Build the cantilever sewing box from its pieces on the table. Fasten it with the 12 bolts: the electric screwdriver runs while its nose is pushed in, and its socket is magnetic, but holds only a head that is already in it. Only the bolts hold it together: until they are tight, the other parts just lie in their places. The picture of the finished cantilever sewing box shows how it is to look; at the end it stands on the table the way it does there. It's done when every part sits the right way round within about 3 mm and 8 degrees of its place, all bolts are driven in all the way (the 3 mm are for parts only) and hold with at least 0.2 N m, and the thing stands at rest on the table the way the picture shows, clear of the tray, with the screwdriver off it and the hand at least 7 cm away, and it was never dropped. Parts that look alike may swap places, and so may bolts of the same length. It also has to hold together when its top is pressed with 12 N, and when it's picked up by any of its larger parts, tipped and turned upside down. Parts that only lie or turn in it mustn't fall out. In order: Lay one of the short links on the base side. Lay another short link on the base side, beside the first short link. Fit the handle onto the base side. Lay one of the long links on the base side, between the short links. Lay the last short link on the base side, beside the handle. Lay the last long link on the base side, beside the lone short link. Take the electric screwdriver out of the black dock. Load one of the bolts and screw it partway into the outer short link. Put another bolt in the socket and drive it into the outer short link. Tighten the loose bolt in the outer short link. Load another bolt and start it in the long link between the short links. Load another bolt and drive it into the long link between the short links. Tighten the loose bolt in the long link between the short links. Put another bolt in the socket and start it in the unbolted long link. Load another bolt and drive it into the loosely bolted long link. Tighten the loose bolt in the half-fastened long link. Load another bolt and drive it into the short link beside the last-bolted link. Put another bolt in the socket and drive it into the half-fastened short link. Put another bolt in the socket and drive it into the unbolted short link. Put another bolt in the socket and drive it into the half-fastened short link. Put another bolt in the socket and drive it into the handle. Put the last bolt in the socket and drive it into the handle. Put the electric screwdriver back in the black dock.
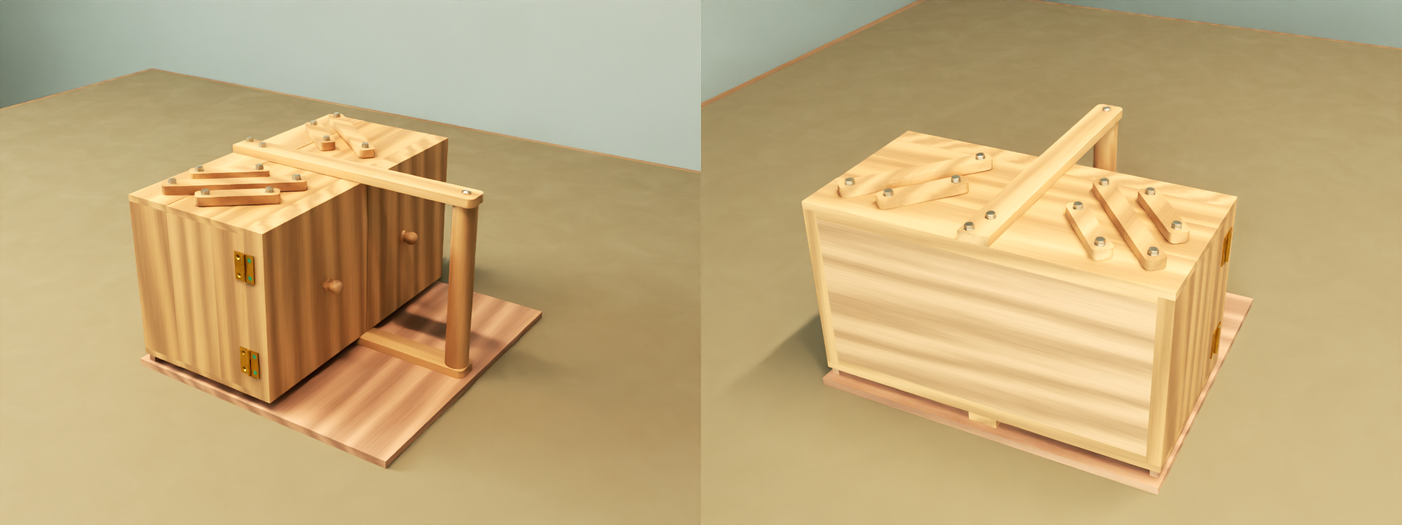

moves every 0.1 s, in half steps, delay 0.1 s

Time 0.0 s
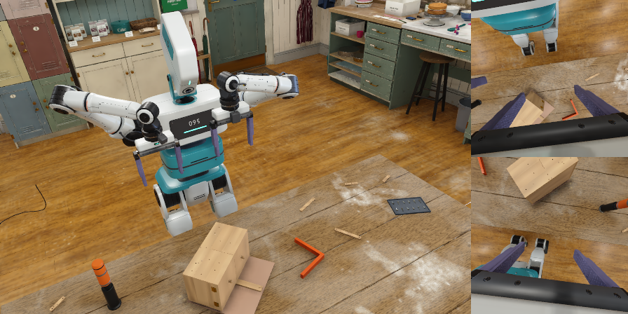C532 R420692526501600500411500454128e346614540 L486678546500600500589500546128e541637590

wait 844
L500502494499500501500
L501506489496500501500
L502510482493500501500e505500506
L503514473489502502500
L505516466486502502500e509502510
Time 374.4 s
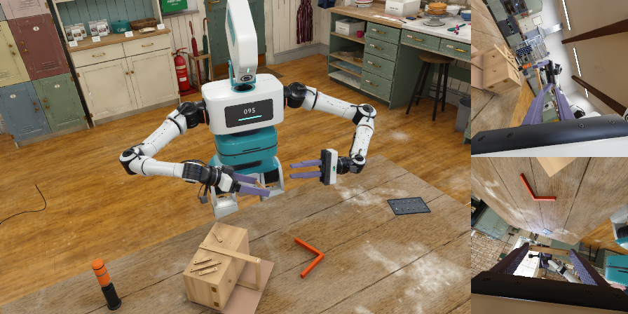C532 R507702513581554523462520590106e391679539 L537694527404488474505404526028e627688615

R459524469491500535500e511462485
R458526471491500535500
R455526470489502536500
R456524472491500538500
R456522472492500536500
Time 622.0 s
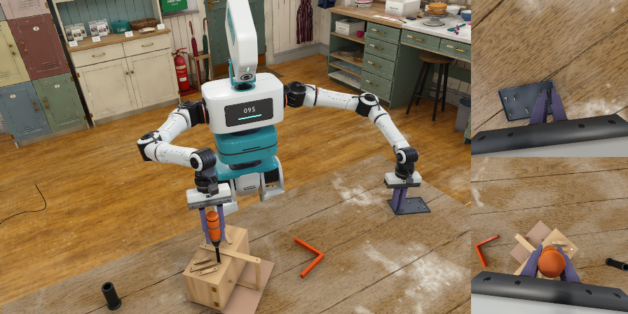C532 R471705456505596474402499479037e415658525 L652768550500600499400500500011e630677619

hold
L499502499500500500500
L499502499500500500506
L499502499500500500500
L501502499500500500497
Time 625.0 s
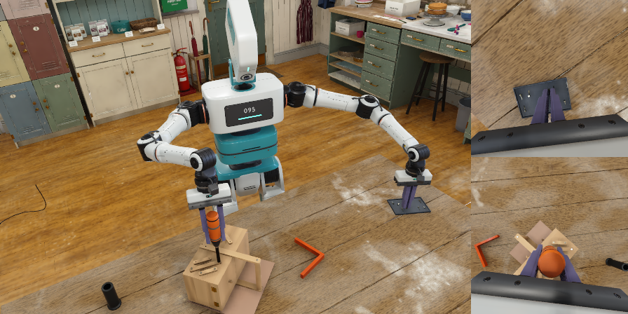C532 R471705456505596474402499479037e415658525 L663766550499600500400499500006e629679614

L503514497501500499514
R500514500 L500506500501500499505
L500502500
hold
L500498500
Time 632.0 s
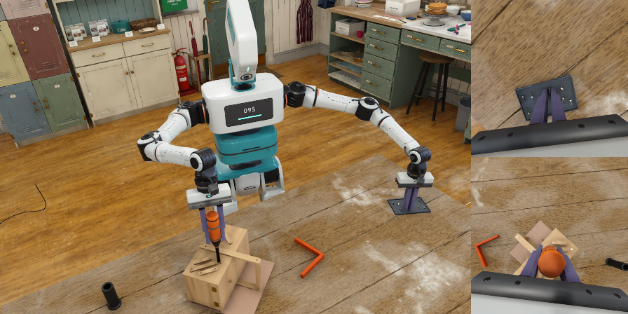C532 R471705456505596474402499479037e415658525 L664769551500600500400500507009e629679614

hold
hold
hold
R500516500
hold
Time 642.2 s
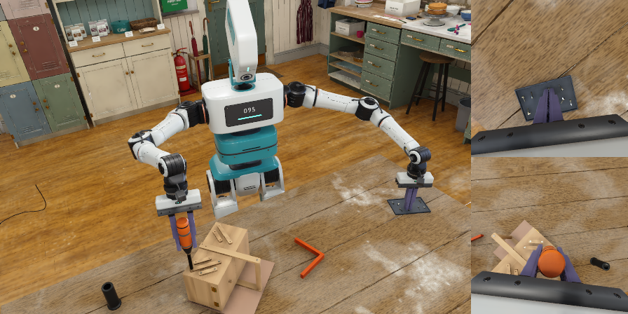C532 R449704449505596474402499479037e406658528 L664769551500600500400500507002e629679614

R500514500
hold
R500514500
R500516500
hold
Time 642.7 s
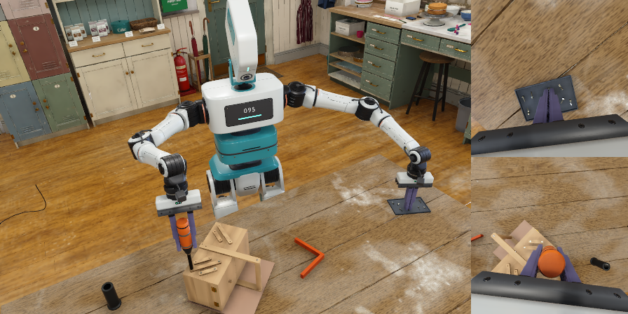C532 R449704449505596474402499479037e406658528 L664769551500600500400500507002e629679614

hold
hold
hold
R500516500
hold
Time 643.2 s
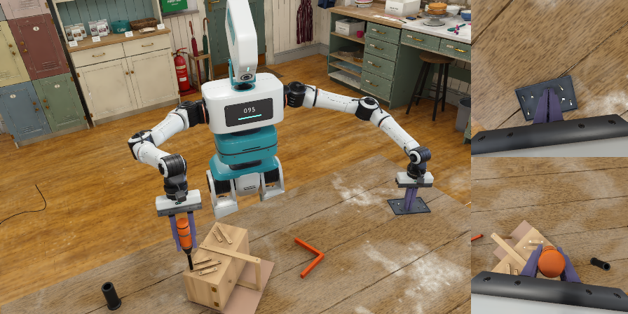C532 R449705449505596474402499479037e406658528 L664769551500600500400500507002e629679614

hold
hold
hold
hold
hold
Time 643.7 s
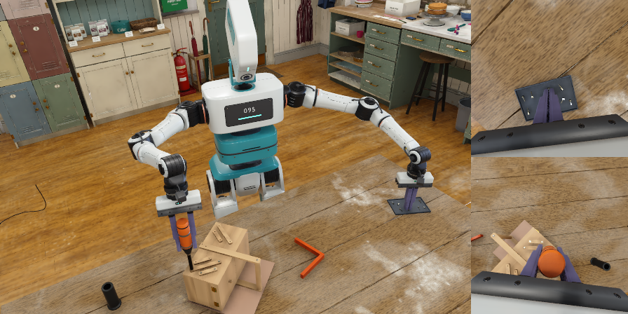C532 R449705449505596474402499479037e406659528 L664769551500600500400500507002e629679614

hold
hold
R500514500
R500516500
hold
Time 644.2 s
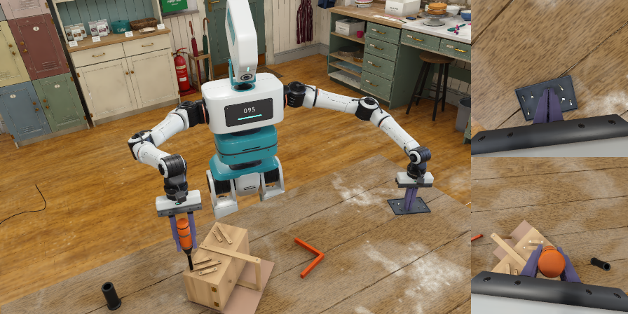C532 R449705449505596474402499479037e406659528 L664769551500600500400500507002e629679614

hold
hold
hold
hold
hold
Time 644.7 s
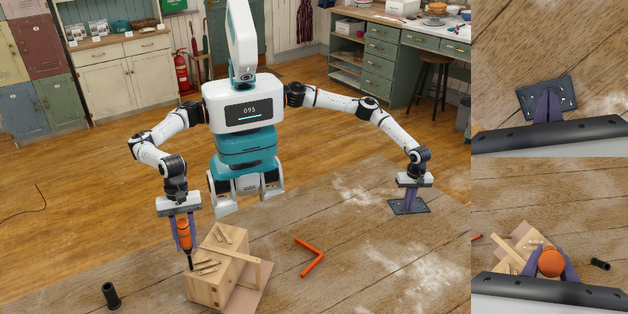C532 R449705449505596474402499479037e406659528 L664769551500600500400500507002e629679614

hold
hold
hold
hold
hold
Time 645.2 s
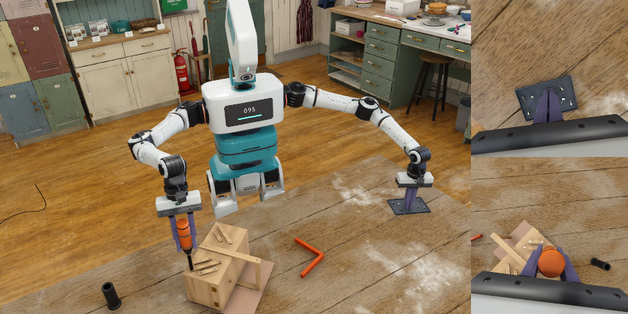C532 R449705449505596474402499479037e406659528 L664769551500600500400500507002e629679614

hold
hold
hold
hold
hold
hold
R500516500
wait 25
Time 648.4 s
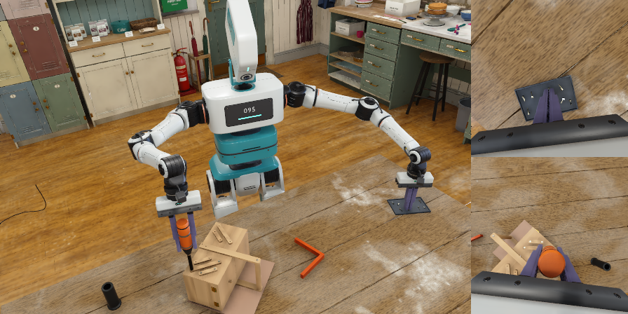C532 R449705449505596474402499479037e406659528 L664769551500600500400500507002e629679614

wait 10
R500512500 L500496500
R501500501 L500476500
R501486501 L490458495499502501500
R501476501 L464454487498508504500
R507460505502500496500 L439460477495514507500
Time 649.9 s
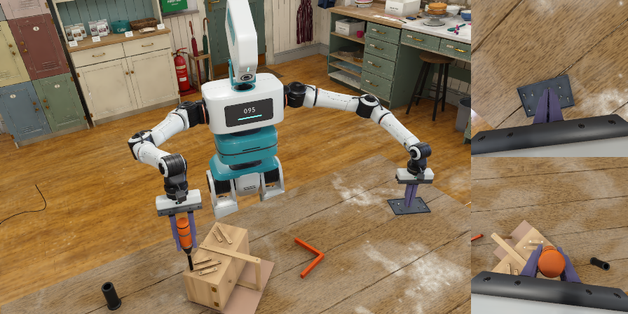C532 R449703449505597474402499479037e407658528 L660762550499600499400499510002e630677617

R521442511503502495500 L418470468492518509500
R540442518506502492500 L404478465491520511500
R569452527511504485500 L399484464491522511500
R589464536515506481500 L400486463490522509500
R598478541517508480500 L402486462488522511500
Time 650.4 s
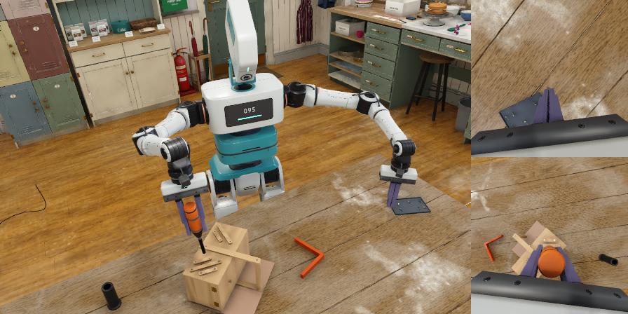C532 R464690456515597483402512483037e414652526 L635755540490599492404493529002e630675619

R602486543517508480500 L402484462488522511500
R602492543518506481500 L402482462488522508500
R602492543517506480500 L402482462488522508500
R600494543517506480500 L400484463487522509500e495500480
R598496544518506481500 L399484464487522509500
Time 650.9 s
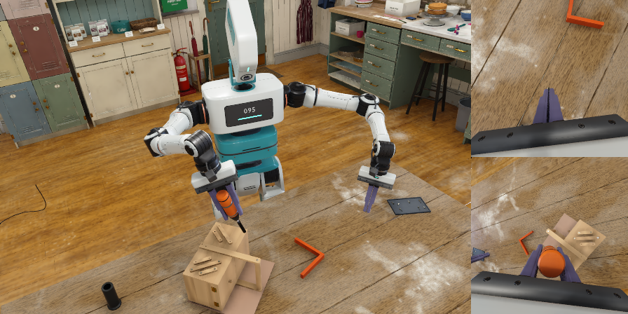C532 R492688467533594497406532493037e425653523 L607751529480597484414491549002e629676615

R598502544521506481500 L402482462485522508500
R598510544520506480500 L404482462487522506500
R597520542521506479500 L403482463486522505500
R594532542522506480500 L403482463484520506500
R586548539524506482500 L410484465484518506500
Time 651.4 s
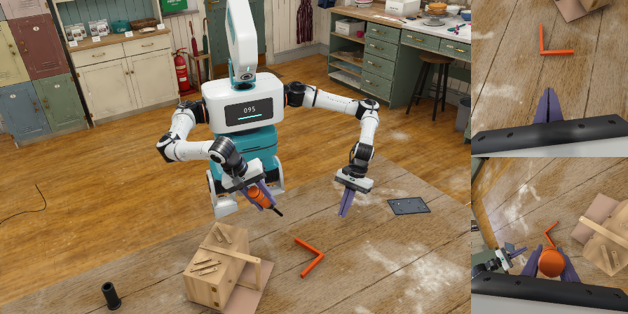C532 R519692480549586514413549507037e436660521 L580745519471593476426494567002e626679606

R572562532522506480500 L420486467487516506500
R554576524521506481500 L434486473490514504500
R541580519521504484500 L447488480491512502500e490500474
R536574519518502487500 L464492487493508501500
R534564520513502491500 L478498493496504501500
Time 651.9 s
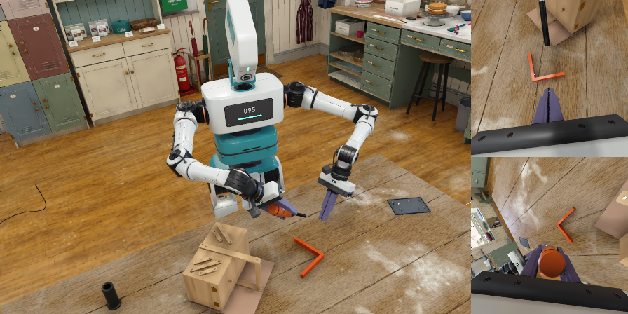C532 R534713487563573528422559522037e441677522 L563742512465589471435499576002e623681598

R533550522507502493500 L489498497
R529538520503502497500
R520522517
R513510512
hold
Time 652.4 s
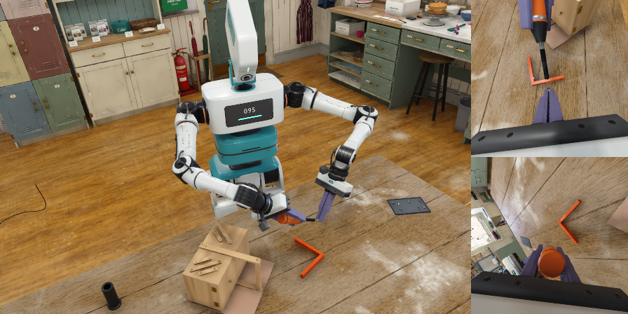C532 R541722491565570529424560525037e443683524 L562742511464589471436500576002e623681598

R501500501
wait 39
L499498499
L495494494
L491492490
L488490489
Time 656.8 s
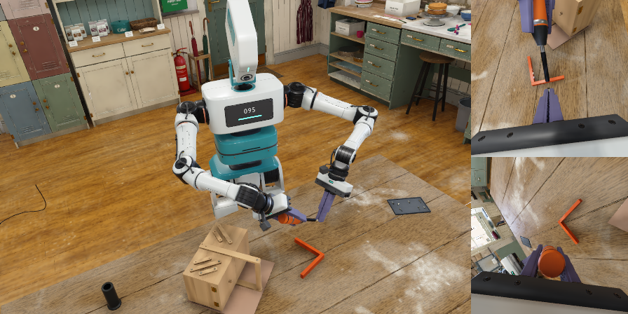C532 R541722492565570530424560525037e443683524 L561741511464589471436499576002e622681596

L488490492
L490490495
L493492495
L493494495
L493496495
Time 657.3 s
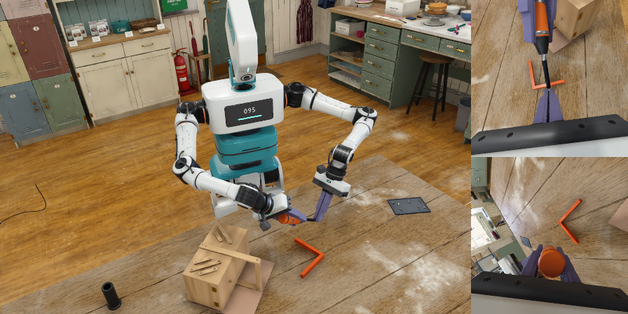C532 R541722491565570529424560525037e443683524 L559739509465589471435499576002e621680594

L495496497
hold
R503500503501500499500
hold
hold
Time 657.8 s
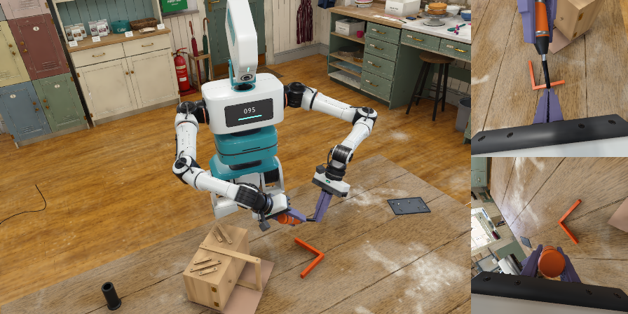C532 R541722491565570530424560525037e443683524 L558739508465589471435499576002e621680593

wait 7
L496496498
L493494495
L489490494
L486488491
L489492494
L497498500
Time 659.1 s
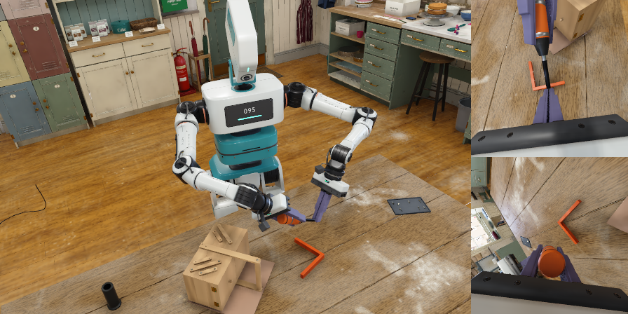C532 R540722491565570530424560525037e443683524 L557738508466589471435500576002e620680592

L505502506
hold
hold
hold
hold
hold
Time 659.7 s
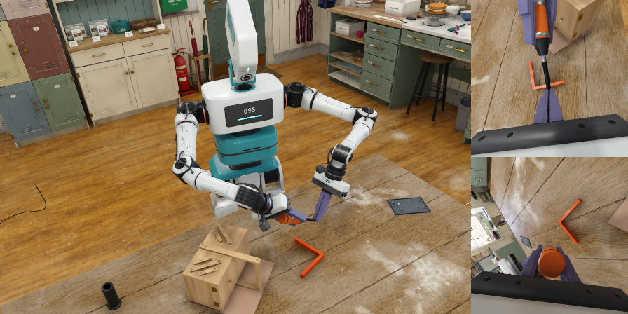C532 R541722491565570530424560525037e443683524 L558739508465589471435500576001e621680593

hold
hold
hold
hold
hold
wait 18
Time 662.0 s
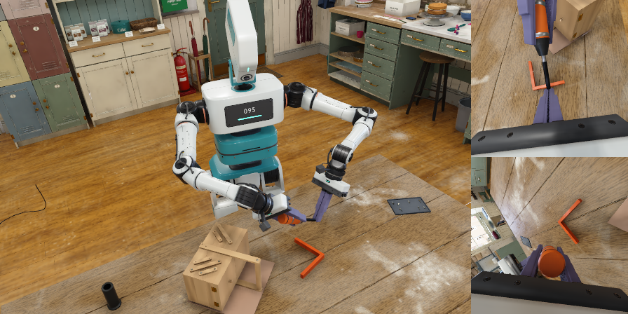C532 R541722491565570530424560525037e443683524 L558739508465589471435500576001e621680593

hold
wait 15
L499500499499500501519
hold
hold
hold
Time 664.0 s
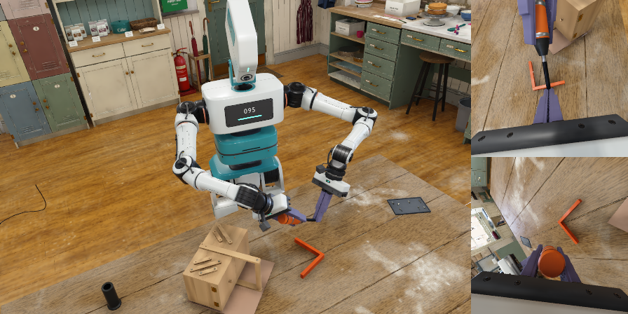C532 R541722491565570530424560525037e443683524 L558739508464589470435500576001e621680594

hold
hold
L505502506
L520504517
L537506529501498499500
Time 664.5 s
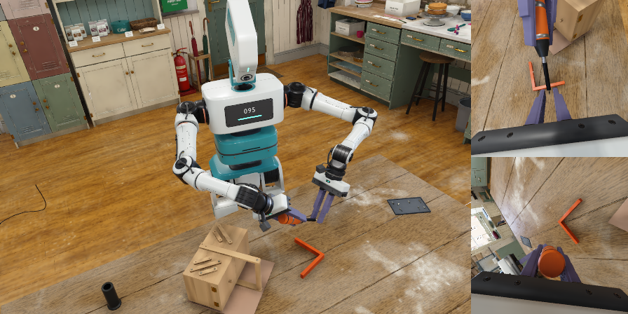C532 R541723492565570530424560525037e443683524 L559739509464589470436500576020e622680596

L557510537504494499500
R493496501499500501500 L573512542510488499500
R474490501491498505500 L585514545514484498500
R454480503484496509500 L591514545516480497503
R430470506476496516500 L594514545516476497500
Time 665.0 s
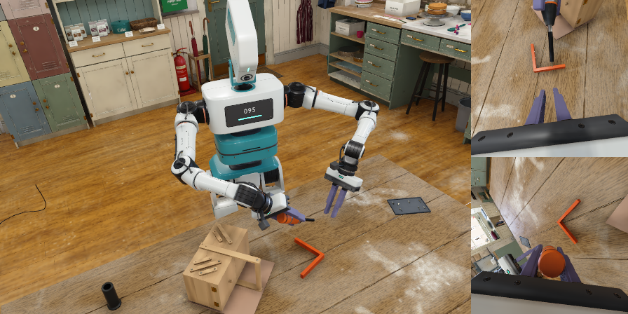C532 R537721492563573527422559522037e437682523 L578742520468591474428495569020e628678609

R414464509473494521500 L595516544516476497500
R406458509472492522500 L597514545516476494500
R403456506473492524500 L597512545516476494496
R402456504473492524500 L598514547516476494500
R401454506473492527500 L599514545513476494500e507482532
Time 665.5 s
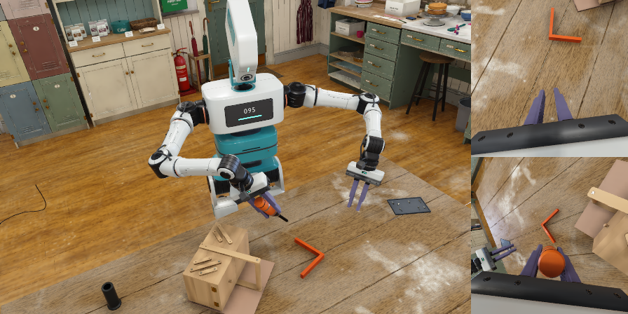C532 R513711494546588508411546503037e417671524 L604746532477596481414489549023e631675621

R399452507474490528500 L601514544513476494505
R400452508476490527500 L599512545513474494500
R403456506477490528500 L598516547513474491500
R406458506477490528500 L597516545512476489500
R412462509479492527500 L595516544512476492500
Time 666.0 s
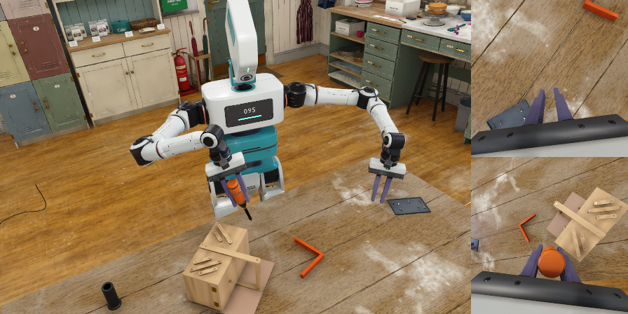C532 R487699496523597488403521486037e404661529 L632750545487599489404490526021e631672627

R421470511482492524500 L597516542510474491500
R437484505486494520500e472478517 L597514542510474491500
R456500502492496515500e476480516 L594514542510476491500
R477512502497498508500 L587516538508478491500
R494514502 L575522533508482491503
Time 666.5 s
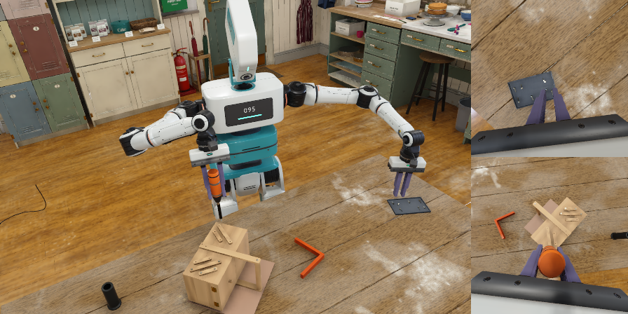C532 R470696497506597475402501479037e397656533 L658755557495600497400496502018e631673627

R500508500 L553530520505488493500
L529538512502492496500
L512534505500496497496
R501496501 L504522502
L500510500
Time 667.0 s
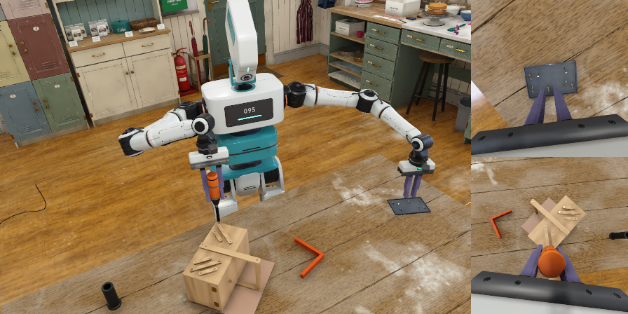C532 R469697497506597475402500479037e397657533 L668763561499600500400499493021e631676624

L500504500501500499506
hold
hold
hold
hold
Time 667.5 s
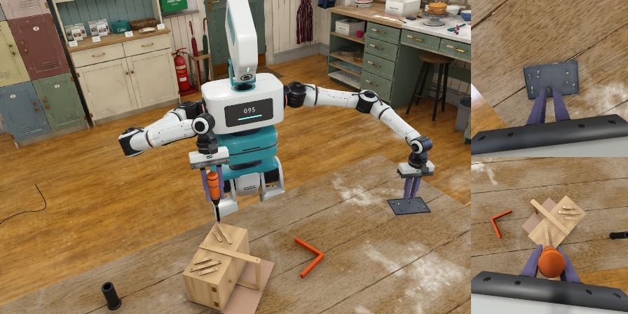C532 R470697497506597475402500479037e397657533 L668764561500600500400500493017e631676624

hold
hold
hold
hold
hold
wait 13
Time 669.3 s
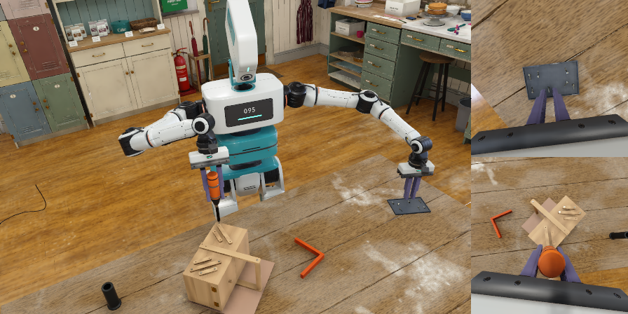C532 R470697497506597475402500479037e397657533 L668764561500600500400500493017e631676624

hold
hold
hold
hold
hold
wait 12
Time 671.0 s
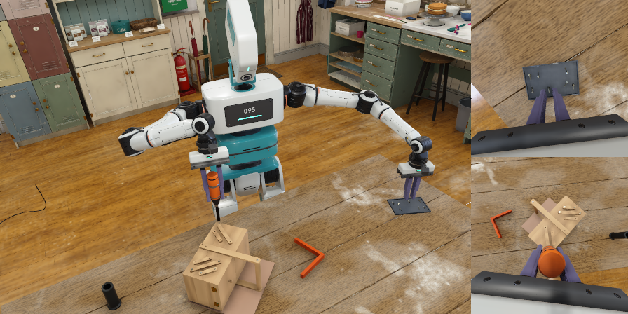C532 R470697497506597475402500479037e397657533 L668764561500600500400500493017e631676624

hold
hold
hold
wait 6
R499500501
R497508503
